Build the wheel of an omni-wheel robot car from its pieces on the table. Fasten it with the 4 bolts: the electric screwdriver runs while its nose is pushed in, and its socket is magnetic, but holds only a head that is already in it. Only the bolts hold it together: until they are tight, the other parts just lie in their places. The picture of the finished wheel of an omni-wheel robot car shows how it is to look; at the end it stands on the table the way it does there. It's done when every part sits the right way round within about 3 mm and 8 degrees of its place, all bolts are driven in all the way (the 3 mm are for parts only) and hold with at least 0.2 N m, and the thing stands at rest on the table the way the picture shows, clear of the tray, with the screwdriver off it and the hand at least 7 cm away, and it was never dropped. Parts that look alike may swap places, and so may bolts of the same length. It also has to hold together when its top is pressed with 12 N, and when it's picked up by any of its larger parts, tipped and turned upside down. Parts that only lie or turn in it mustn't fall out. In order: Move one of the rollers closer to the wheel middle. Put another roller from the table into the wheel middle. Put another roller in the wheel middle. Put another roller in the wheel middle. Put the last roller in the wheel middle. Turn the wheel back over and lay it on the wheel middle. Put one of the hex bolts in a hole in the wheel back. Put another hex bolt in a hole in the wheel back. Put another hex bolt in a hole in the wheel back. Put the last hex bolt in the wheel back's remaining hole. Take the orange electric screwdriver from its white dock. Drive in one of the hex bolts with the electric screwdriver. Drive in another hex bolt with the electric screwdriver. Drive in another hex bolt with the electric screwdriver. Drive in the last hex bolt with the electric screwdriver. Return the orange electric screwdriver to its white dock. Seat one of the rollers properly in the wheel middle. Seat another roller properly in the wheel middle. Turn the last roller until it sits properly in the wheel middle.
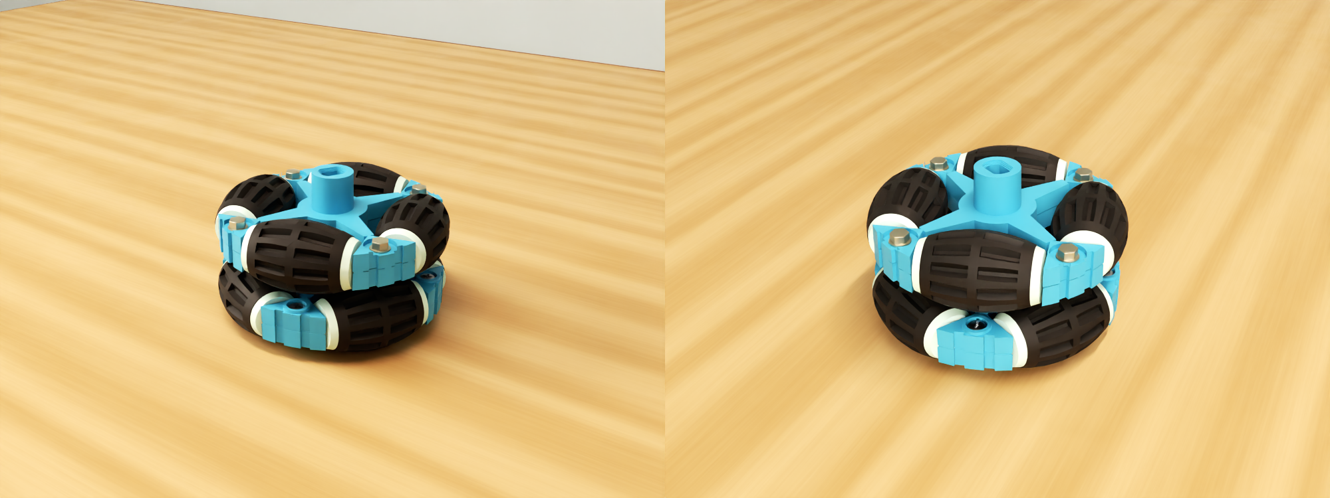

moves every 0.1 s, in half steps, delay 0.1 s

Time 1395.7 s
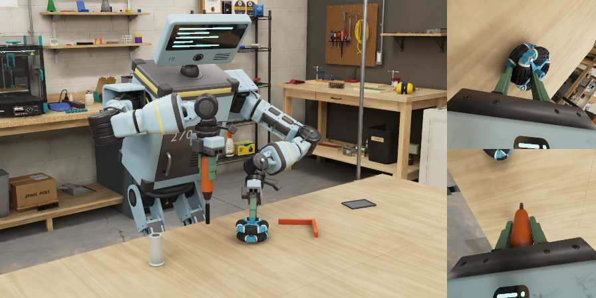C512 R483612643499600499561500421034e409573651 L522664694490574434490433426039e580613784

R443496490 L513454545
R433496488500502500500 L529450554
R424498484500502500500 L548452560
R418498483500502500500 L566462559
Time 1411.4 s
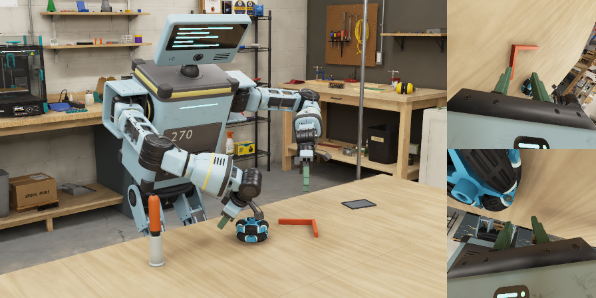C512 R495662684460577550456532416040e445596663 L573647730491574433491433427040e589582839

hold
hold
hold
hold
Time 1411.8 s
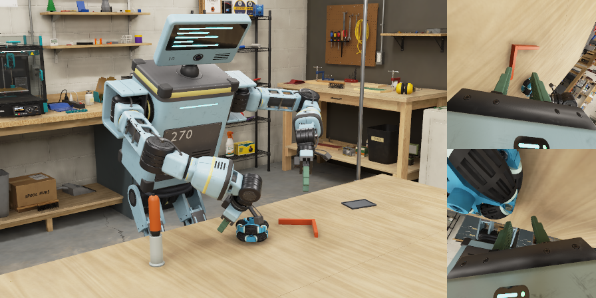C512 R495665685460577550455532416040e445598663 L573647730491574433491433427040e589582839

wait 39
R499486493501500498500
R500468485502500495500
R503448477506500487500
R506438472510498478500
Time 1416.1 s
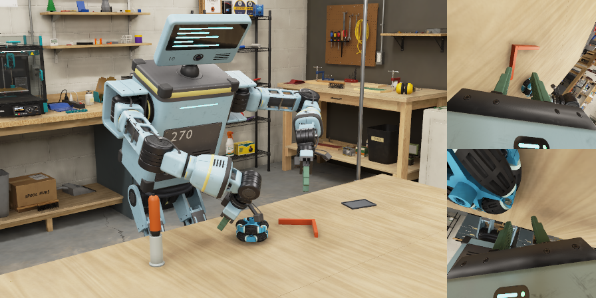C512 R495661684462577551456533417040e443596662 L573647730491574433491433427040e589582839

R520430465512498468500
R541430461515498461500
R564462465515496456500
R581502470514498454500
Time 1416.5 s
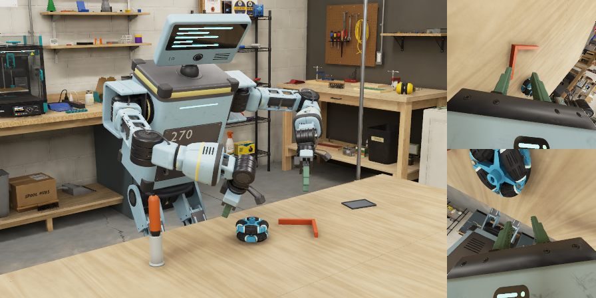C512 R500647676479579558467550420040e437590658 L573647730491574433491433427040e589582839

R573534478510498458500
R551552479506498467500
R531554483503500477500
R520544489501500483500
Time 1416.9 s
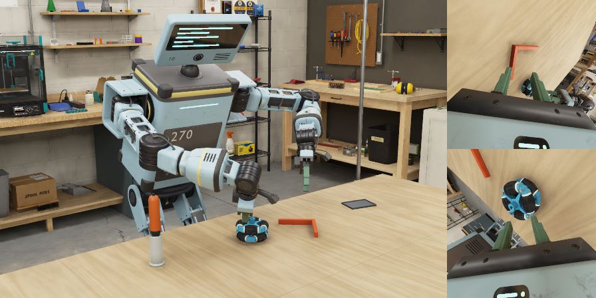C512 R515652671501577564486564424040e444596662 L573647730491574433491433427040e589582839

R511528494
hold
hold
hold
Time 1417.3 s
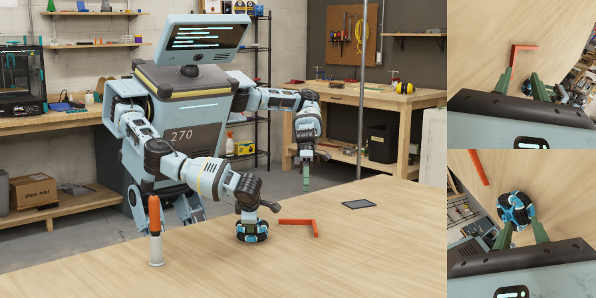C512 R518658669507576565491565425040e446599664 L573647730491574433491433427040e589582839

hold
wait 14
R500506504
R502514510500502500500
R502518514
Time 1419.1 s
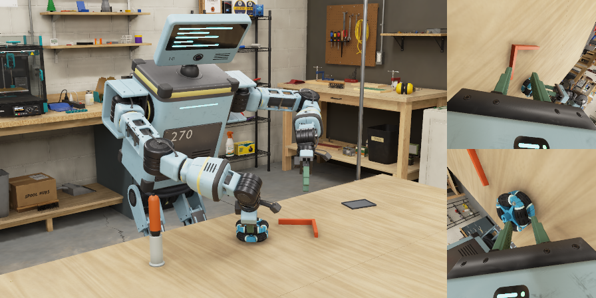C512 R518658669507576564491565424040e446599664 L573647730491574433491433427040e589582839

R502518516500502500500
R502518516
R502518514
R501514512
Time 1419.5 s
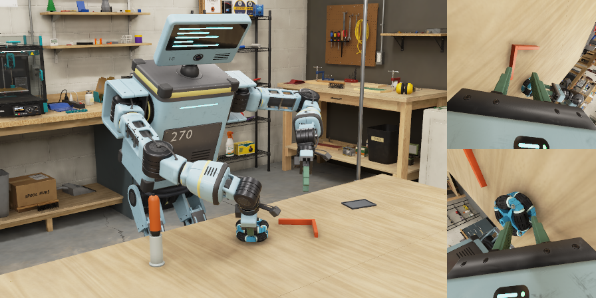C512 R518662673508576564490565425040e445602665 L573647730491574433491433427040e589582839

R500510509
R500506504
hold
hold
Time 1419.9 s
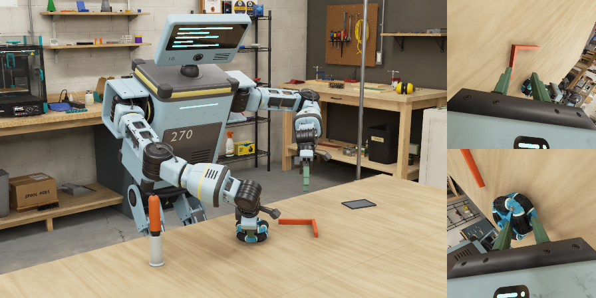C512 R518665675508576564490565425040e445603665 L573647730491574433491433427040e589582839

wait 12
R500500500503500499500
R500500500510500498500
R501500503516500498500
R501500503513500499500
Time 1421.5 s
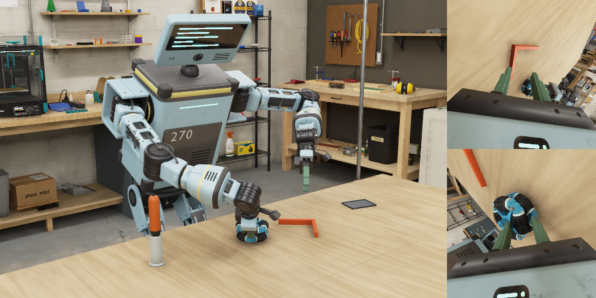C512 R518665675509573568490569428040e445604666 L573647730491574433491433427040e589582839

hold
hold
R500500500501500498460
hold
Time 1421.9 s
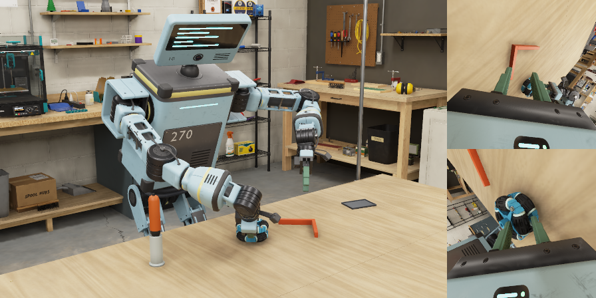C512 R518665675509570571491572431040e447605668 L573647730491574433491433427040e589582839

hold
hold
R500500500497500501500
R500500500486500502500
R500500500474500504500
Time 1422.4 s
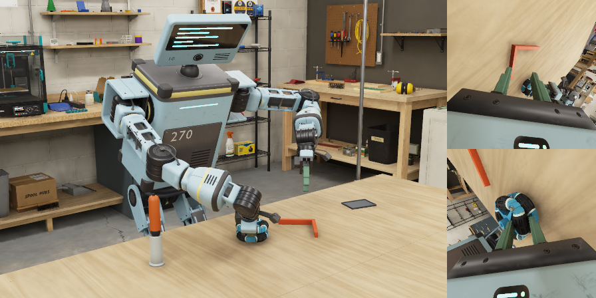C512 R518665675509570571491571431032e447605667 L573647730491574433491433427040e589582839

R500502500467500505500
R500502500468500503500
R498502499481500503500
hold
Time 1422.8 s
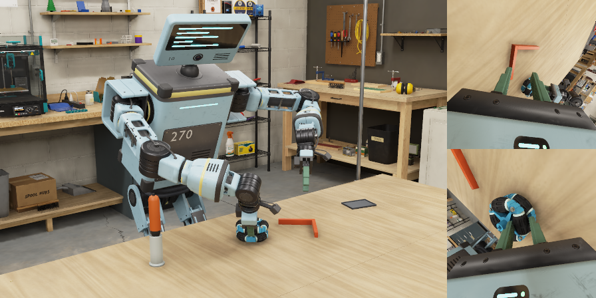C512 R519665675507585553489553416032e442600663 L573647730491574433491433427040e589582839

hold
R500500500500500500514
R500500500500500500507
hold
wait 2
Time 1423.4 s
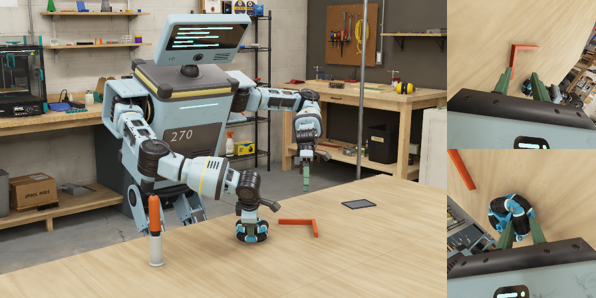C512 R518665675507586551489552415032e442600663 L573647730491574433491433427040e589582839

hold
hold
R500500500
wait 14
R500500500504500500500
R500500500513500499500
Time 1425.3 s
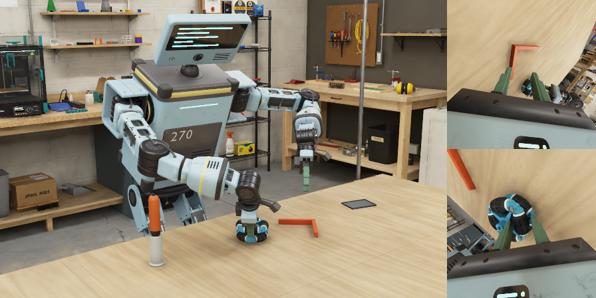C512 R518665675507586551489552415039e442600663 L573647730491574433491433427040e589582839

R500502500516500498500
R500500500510500498500
hold
hold
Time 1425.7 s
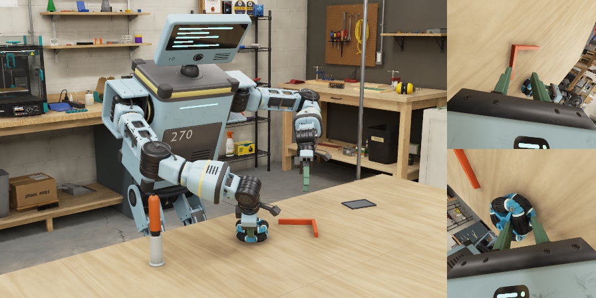C512 R518665675508581559489559420039e443602664 L573647730491574433491433427040e589582839

R500502500500500500461
hold
R500500500
hold
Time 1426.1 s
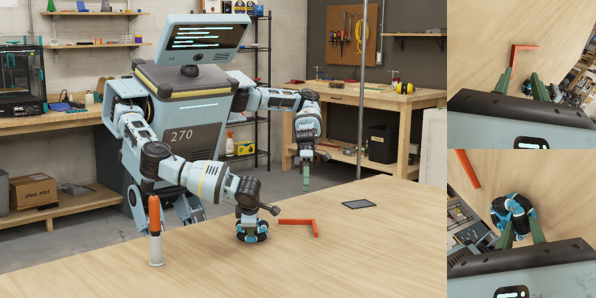C512 R518665675508581559489559420032e443602664 L573647730491574433491433427040e589582839

R498500499497500501500
R498500499488500501500
R501500498481500503500
hold
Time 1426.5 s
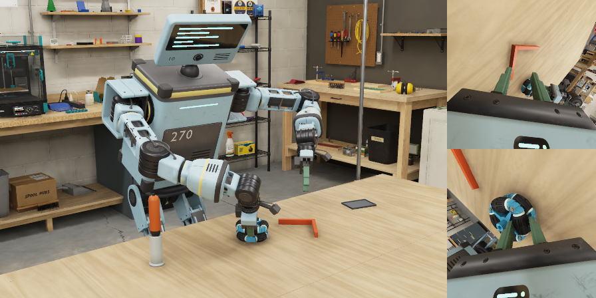C512 R518665675507584554489554417032e442601663 L573647730491574433491433427040e589582839

R501500498496500500500
hold
R500500500500500500514
R500500500500500500507
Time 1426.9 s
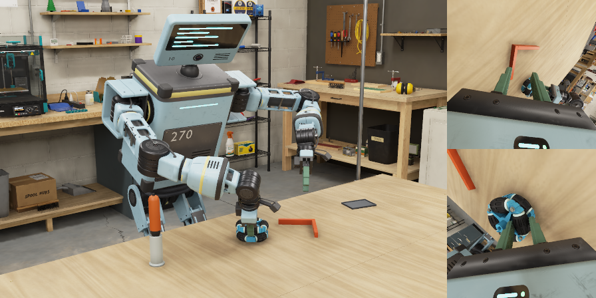C512 R518665675507586551489551415032e442600663 L573647730491574433491433427040e589582839

hold
R500500500
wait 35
R499496497
R499480488
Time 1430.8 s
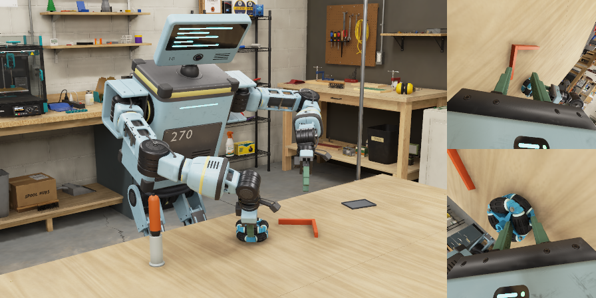C512 R518665675507586551489551415039e442600663 L573647730491574433491433427040e589582839

R498462479499504502500e496472489
R497448477502516505500
R495438482503532508500
R493436506507546510500
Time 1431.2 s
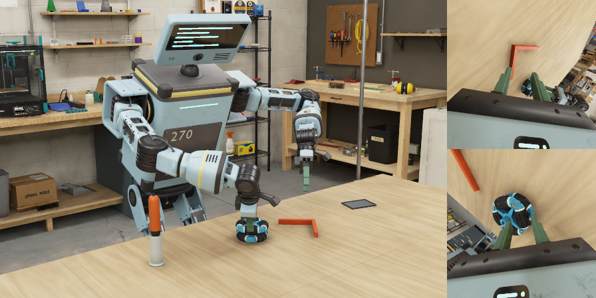C512 R518657671508586551483551416039e440595660 L573647730491574433491433427040e589582839

R494440534510556513500
R495460557511558514500
R495480570513560515500
R495492570518560514500
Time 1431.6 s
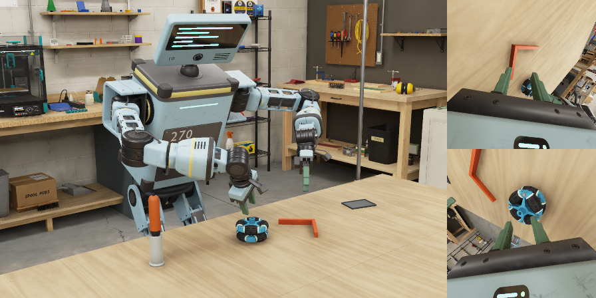C512 R517645678520584550448552433039e429590655 L573647730491574433491433427040e589582839

R498496569519560513500
R497500571520560513500
R498504569523558512500e480496496
R498512569525556513500
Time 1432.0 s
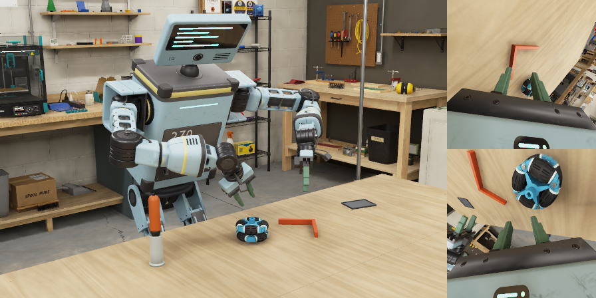C512 R517644693535581548419552471039e421590654 L573647730491574433491433427040e589582839

R498524565527556512500
R499544552528556510500
R504560537528552510500
R515562520525542509500
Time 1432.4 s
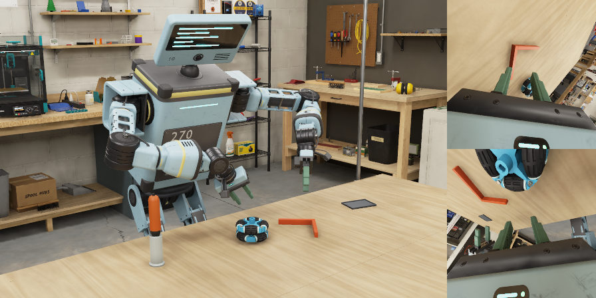C512 R516650707548575545413545518039e419593654 L573647730491574433491433427040e589582839

R522558510521532507500
R522548501514520504500
R516534498505512502500
R508516497
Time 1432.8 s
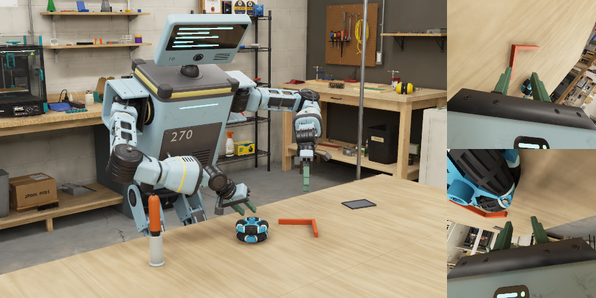C512 R520662709555571544418536545039e420603658 L573647730491574433491433427040e589582839

hold
hold
hold
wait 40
R496490500
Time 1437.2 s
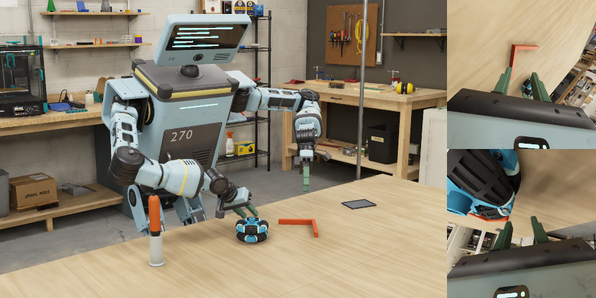C512 R521665709556571543419535547039e421605658 L573647730491574433491433427040e589582839

R486474502496500498500
R476458500489500495500e477472488
R469444495479500493500
R463436484468500493500
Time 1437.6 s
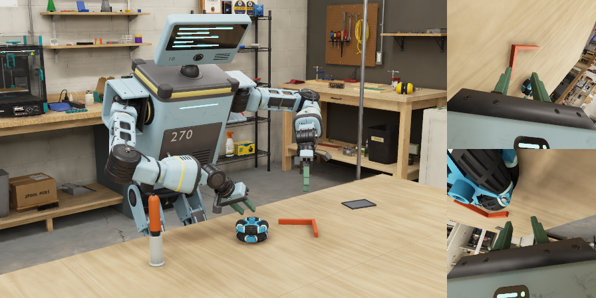C512 R518659709557572540420538546039e418601657 L573647730491574433491433427040e589582839

R460434467458500490500
R466452443452500490500e461464489
R476488420450500493500
R483522420456500496500
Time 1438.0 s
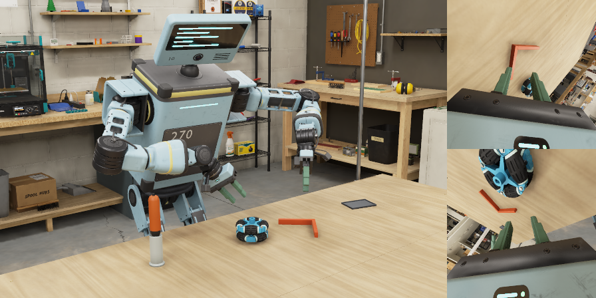C512 R510646702563576517423556531039e409594654 L573647730491574433491433427040e589582839

R483546440462500496500
R484552462472500499500e488524508
R486546476480500500500
R491532485487500501500
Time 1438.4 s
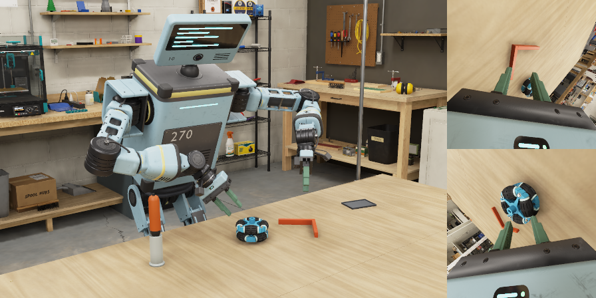C512 R507654688565576496425565514039e404596655 L573647730491574433491433427040e589582839

hold
R500502500
hold
hold
hold
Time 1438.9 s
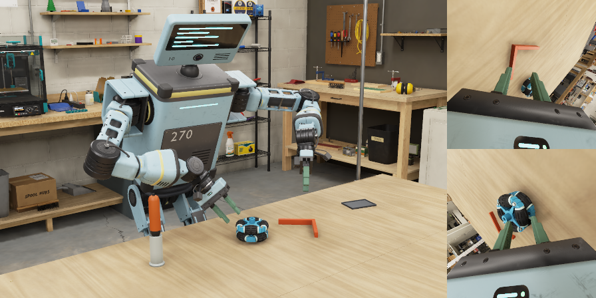C512 R506658686564576491425565510039e403599656 L573647730491574433491433427040e589582839

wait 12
R502504501
R507510499
R512514499
R514518498
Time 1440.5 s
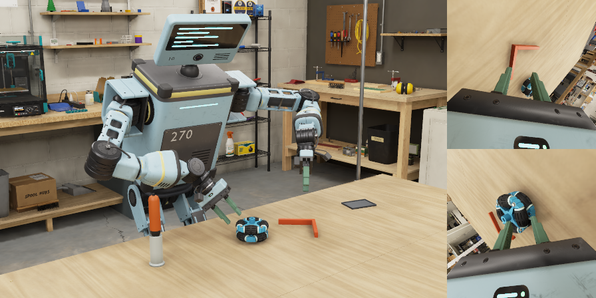C512 R507659686565576491425565510039e404599656 L573647730491574433491433427040e589582839

R516520498
R516516498e508522508
R512512499
R508512497
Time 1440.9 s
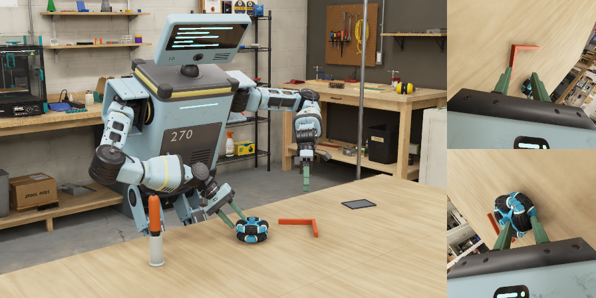C512 R510663686564576491425565510039e406603657 L573647730491574433491433427040e589582839

R507508499
hold
hold
R500500500
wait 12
R500500500500500496500e489512506
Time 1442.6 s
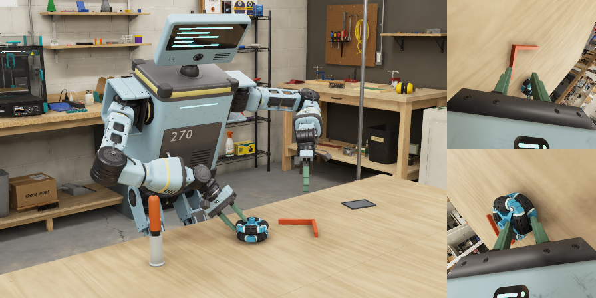C512 R511665686564576491425565510039e407605658 L573647730491574433491433427040e589582839

R500500500499500487500e470532518
R499500502498500484500
hold
R501500498
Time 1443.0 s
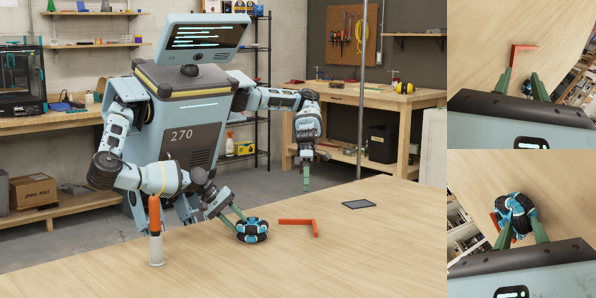C512 R511665686570571491430570510039e403609660 L573647730491574433491433427040e589582839

hold
R500502500500500500461
hold
hold
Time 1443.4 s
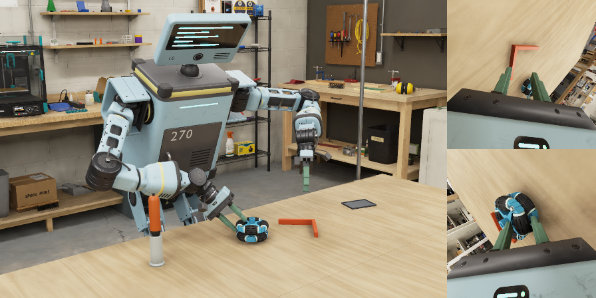C512 R511665686571570491430571509034e403610660 L573647730491574433491433427040e589582839

hold
R500500500501500507500
R500500500503500519500
R500500500505500528500
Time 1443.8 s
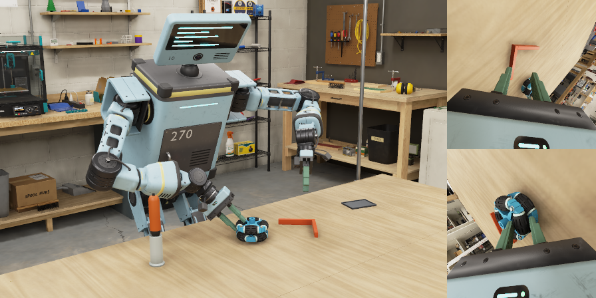C512 R511665686569572491429570510032e404609660 L573647730491574433491433427040e589582839

R501500498505500533500
R498500499503500528500
R500500500502500514500
R501500498500500504500
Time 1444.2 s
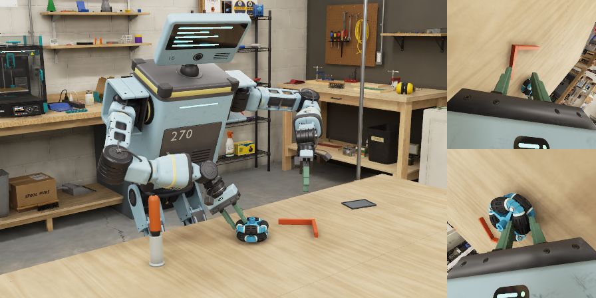C512 R511665686552585493416553511032e413603657 L573647730491574433491433427040e589582839

hold
R501500498500500500514
R501500498500500500507
hold
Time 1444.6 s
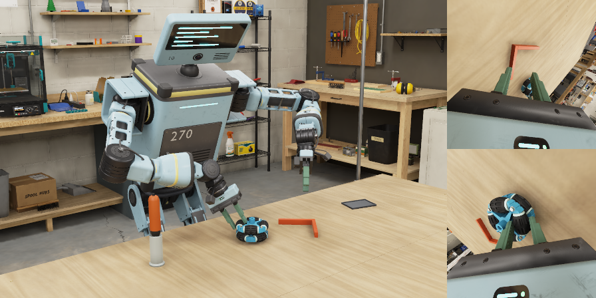C512 R511665685550586494415551512040e414602657 L573647730491574433491433427040e589582839

hold
hold
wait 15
R500500500499500493500
R500500500496500479500
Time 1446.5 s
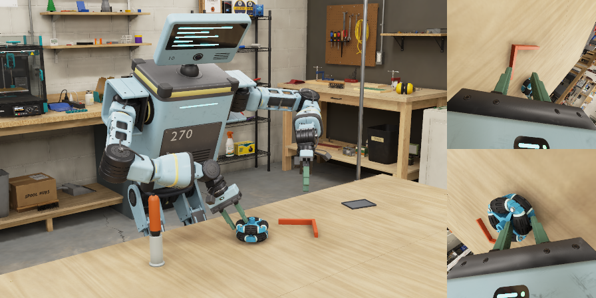C512 R511665685550586494415551512039e414602657 L573647730491574433491433427040e589582839

R500500500497500477500
hold
R500498500500500496500
hold
